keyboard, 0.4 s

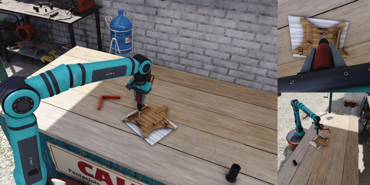R 22 780 951, 0 100 -1, -87 0 49, 34. Base. Camera 1732, 1 61 79, 100 -2 0

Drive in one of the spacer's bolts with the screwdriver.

> d5 f7 w2 x10
